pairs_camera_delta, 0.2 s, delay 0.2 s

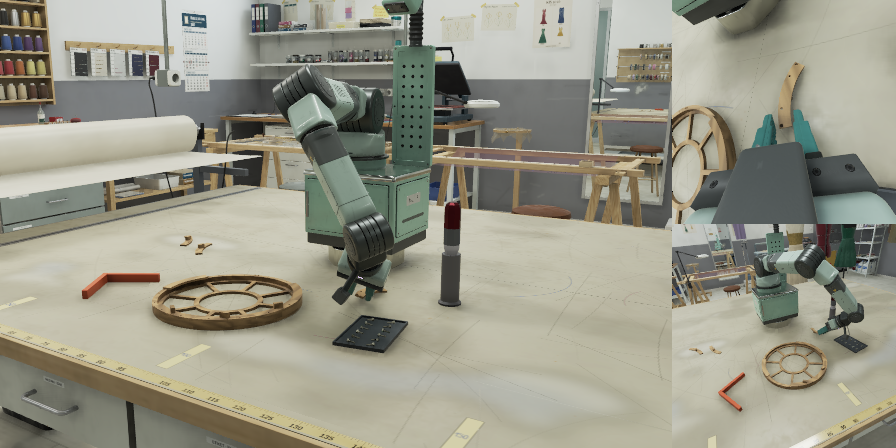R 52 136 1385, -2 50 86, 93 33 -17, 28. Camera 465, 0 -98 -22

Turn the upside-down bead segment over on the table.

position x=+0 y=+4 z=+6
